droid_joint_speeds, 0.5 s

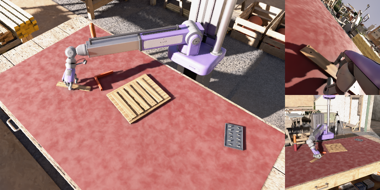R joints 37 89 303 33 -75 -70, 759 -412 -1, -3 -3 -100, 88 47 -4, 24, tips 16 18 107, 16 78 105, 7 36 87, -8 32 78, -18 32 71. Torso joints 480. Base. Camera 1207 560 1092, -48 -41 -77, -64 77 0

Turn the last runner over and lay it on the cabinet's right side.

[0.00, 0.00, 0.000, 0.00, 0.00, 0.00, 0.96, 0.002, 0.031, -0.008, 0.006, -0.032, -0.013, 0.000, -0.004, -0.008, 0.000, -0.002, -0.006, 0.001, -0.002, -0.009, 0.000, 0.000, 0.000, 0.000]
